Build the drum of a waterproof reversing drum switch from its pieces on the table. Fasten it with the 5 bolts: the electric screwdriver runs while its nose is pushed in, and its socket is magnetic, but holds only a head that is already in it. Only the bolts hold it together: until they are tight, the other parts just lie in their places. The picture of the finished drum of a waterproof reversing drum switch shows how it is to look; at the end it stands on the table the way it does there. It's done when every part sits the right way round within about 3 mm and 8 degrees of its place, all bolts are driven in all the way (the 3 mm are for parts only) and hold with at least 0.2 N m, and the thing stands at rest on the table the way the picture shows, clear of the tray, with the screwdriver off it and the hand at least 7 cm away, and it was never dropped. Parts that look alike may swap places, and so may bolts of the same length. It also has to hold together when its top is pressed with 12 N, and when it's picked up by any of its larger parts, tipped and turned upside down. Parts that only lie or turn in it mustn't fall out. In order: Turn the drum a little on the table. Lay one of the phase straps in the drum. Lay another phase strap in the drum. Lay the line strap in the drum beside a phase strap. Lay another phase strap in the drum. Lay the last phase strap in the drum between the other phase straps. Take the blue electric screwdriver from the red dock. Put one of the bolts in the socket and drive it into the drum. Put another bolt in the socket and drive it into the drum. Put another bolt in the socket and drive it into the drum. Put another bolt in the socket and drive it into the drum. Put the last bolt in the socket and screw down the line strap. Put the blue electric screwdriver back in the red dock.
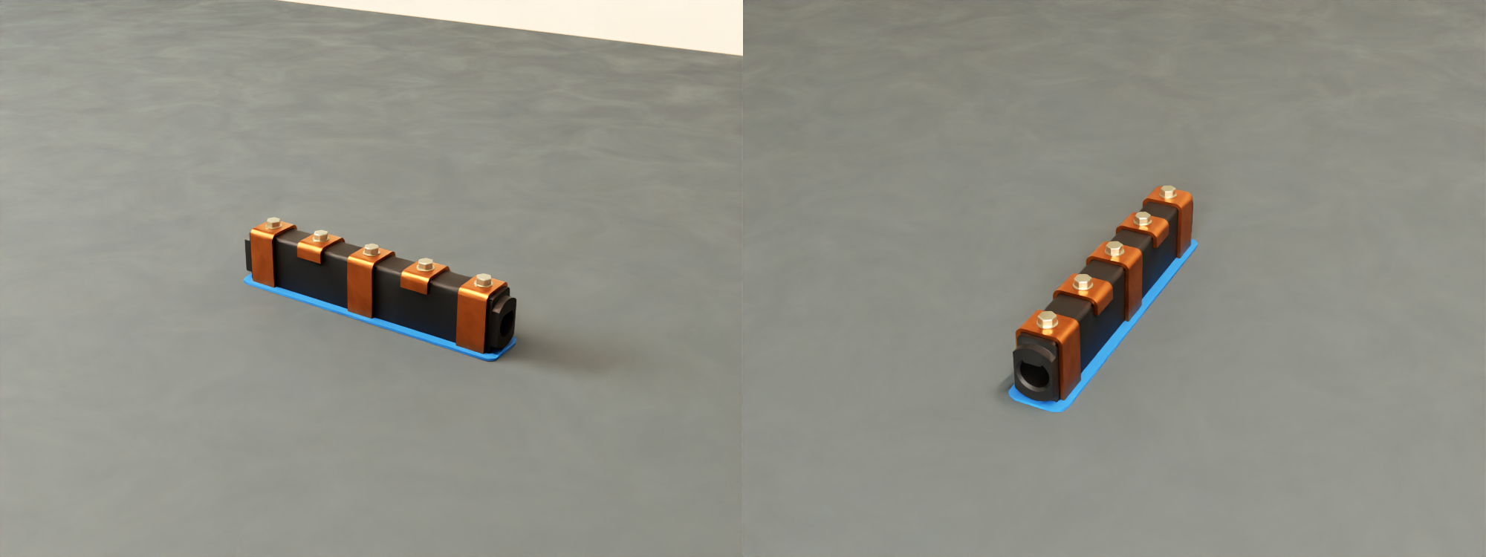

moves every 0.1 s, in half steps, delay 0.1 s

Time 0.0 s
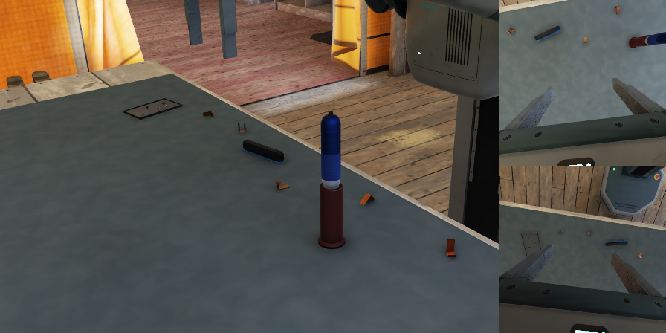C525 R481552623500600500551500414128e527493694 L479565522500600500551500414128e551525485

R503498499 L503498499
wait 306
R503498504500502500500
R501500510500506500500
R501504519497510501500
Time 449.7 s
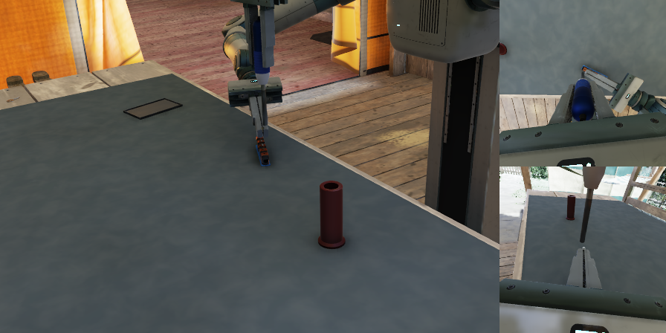C525 R500624562509535407401499490002e487599709 L501583559500600500436500577033e574526516

hold
hold
hold
hold
hold
R502498501
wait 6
L500498504
L497502510
L495504513
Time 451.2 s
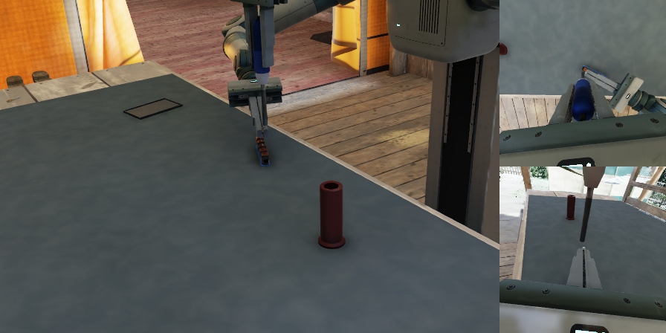C525 R499624562509535407401499490002e487599709 L501583559500600500436500577033e574525516

L495506513
L497504510
L499504506
L501502503
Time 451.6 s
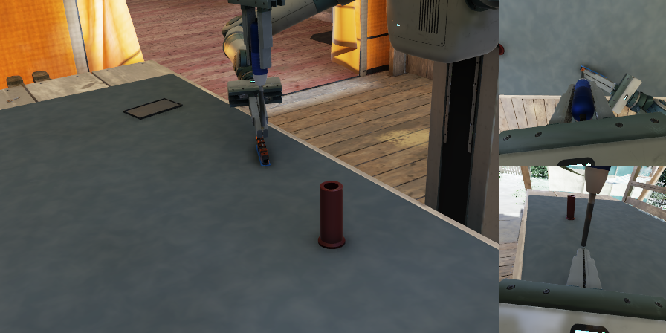C525 R499624562509535407401499490002e487599709 L499585561500600500436500577033e572526518

hold
L502500501
L501498498
L504498497
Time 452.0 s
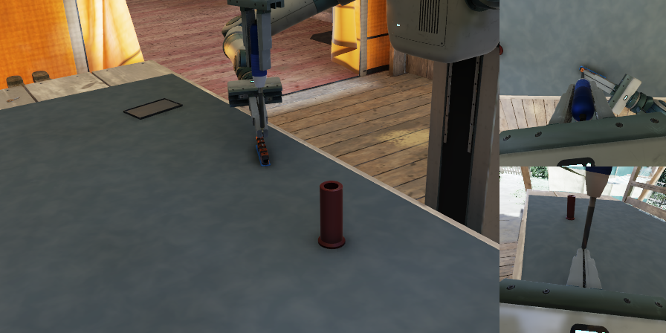C525 R499624562509535407401499490002e487599709 L499586561500600500436500577033e572527518

hold
L507498499
L506498501
L505498503
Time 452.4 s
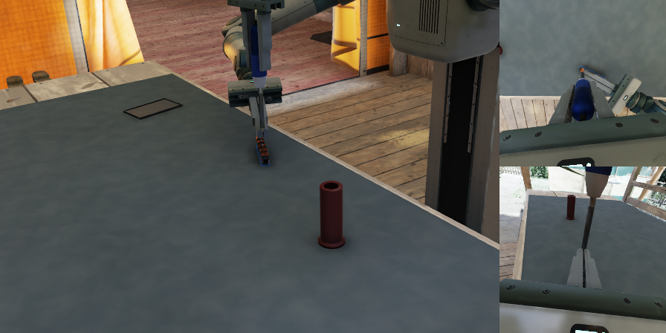C525 R500625562510535407401500490002e487599709 L499586561500600501436499577033e572527517

hold
L502498501498518499500
L500498500498546499500
L501500498498574499500
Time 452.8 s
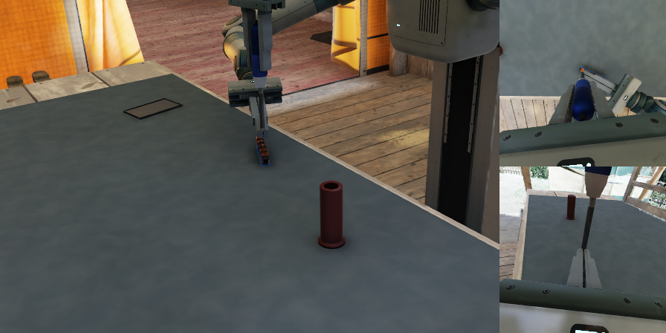C525 R500625562510535407401500490002e487599709 L499586561499600500438500578033e572527517

L503500499498590499500
L503500499500596500500
L504498497500600500500
L503498499500602500500
